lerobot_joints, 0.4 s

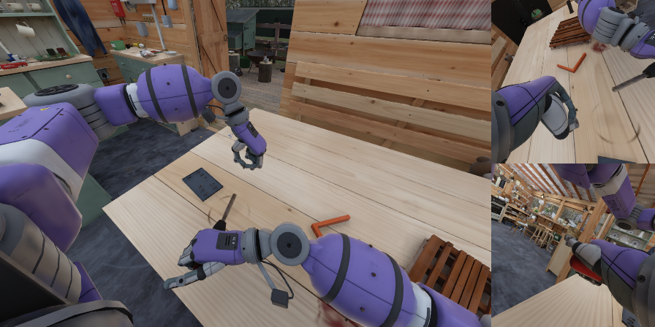R joints 83 13 -93 109 -71 34 129, 185 204 93, -41 43 -81, -37 73 57, 0, tips 68 94 79, 22 45 84, 5 40 78, -11 37 71. L joints 108 68 -78 106 104 -75 -34, 449 253 162, -16 19 -97, -30 93 23, 0, tips 18 -41 105, 19 -53 107, 6 -45 63, -10 -43 56. Torso joints 384. Base. Head 36 44. Camera 168 48 507, 59 42 -69, 58 -81 0
{"right_j1.pos": 83.2, "right_j2.pos": 13.5, "right_j3.pos": -92.5, "right_j4.pos": 109.0, "right_j5.pos": -71.5, "right_j6.pos": 34.3, "right_j7.pos": 128.6, "right_grip.pos": 0, "right_thumb_x.pos": 67.9, "right_thumb_y.pos": 94.2, "right_thumb_z.pos": 78.5, "right_index_x.pos": 21.8, "right_index_y.pos": 44.8, "right_index_z.pos": 84.1, "right_middle_x.pos": 4.6, "right_middle_y.pos": 39.7, "right_middle_z.pos": 77.9, "right_ring_x.pos": -11.4, "right_ring_y.pos": 36.8, "right_ring_z.pos": 70.7, "left_j1.pos": 108.2, "left_j2.pos": 67.9, "left_j3.pos": -78.0, "left_j4.pos": 106.1, "left_j5.pos": 103.6, "left_j6.pos": -75.1, "left_j7.pos": -34.1, "left_grip.pos": 0, "left_thumb_x.pos": 17.8, "left_thumb_y.pos": -40.5, "left_thumb_z.pos": 105.5, "left_index_x.pos": 19.0, "left_index_y.pos": -53.1, "left_index_z.pos": 107.2, "left_middle_x.pos": 6.5, "left_middle_y.pos": -45.4, "left_middle_z.pos": 62.8, "left_ring_x.pos": -10.2, "left_ring_y.pos": -42.8, "left_ring_z.pos": 55.9, "t1.pos": 383.7, "forward.pos": 0.0, "left.pos": 0.0, "turn_left.pos": 0.0, "pan.pos": 35.5, "tilt.pos": 43.5}

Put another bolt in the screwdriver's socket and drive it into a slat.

{"right_j1.pos": 81.9, "right_j2.pos": 13.0, "right_j3.pos": -90.2, "right_j4.pos": 106.7, "right_j5.pos": -68.6, "right_j6.pos": 36.7, "right_j7.pos": 124.6, "right_grip.pos": 0, "right_thumb_x.pos": 63.6, "right_thumb_y.pos": 96.2, "right_thumb_z.pos": 79.4, "right_index_x.pos": 22.3, "right_index_y.pos": 43.0, "right_index_z.pos": 77.3, "right_middle_x.pos": 5.0, "right_middle_y.pos": 41.0, "right_middle_z.pos": 70.4, "right_ring_x.pos": -11.5, "right_ring_y.pos": 39.3, "right_ring_z.pos": 64.6, "left_j1.pos": 108.2, "left_j2.pos": 67.9, "left_j3.pos": -78.0, "left_j4.pos": 106.0, "left_j5.pos": 103.7, "left_j6.pos": -75.1, "left_j7.pos": -34.3, "left_grip.pos": 0, "left_thumb_x.pos": 18.6, "left_thumb_y.pos": -45.4, "left_thumb_z.pos": 103.2, "left_index_x.pos": 20.0, "left_index_y.pos": -48.4, "left_index_z.pos": 104.9, "left_middle_x.pos": 6.5, "left_middle_y.pos": -45.4, "left_middle_z.pos": 62.8, "left_ring_x.pos": -10.2, "left_ring_y.pos": -43.0, "left_ring_z.pos": 56.6, "t1.pos": 383.8, "forward.pos": -0.1, "left.pos": 0.0, "turn_left.pos": 0.0, "pan.pos": 35.5, "tilt.pos": 43.5}
